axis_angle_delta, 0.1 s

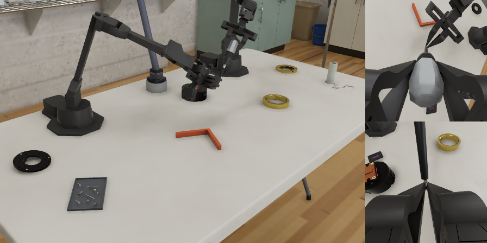R 370 -16 123, -2 74 -67, 100 4 2, 2. L 361 85 252, 4 -56 -82, -79 -53 32, 33. Camera 1310 -1138 703, -63 63 -45, 70 71 2

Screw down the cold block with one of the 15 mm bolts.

right position: 0.0 -0.1 -0.1; rotation: -0.61 0.63 -0.49 0.7; gripper: 0.0
left rotation: 0.45 0.42 0.79 0.1; gripper: 2.9
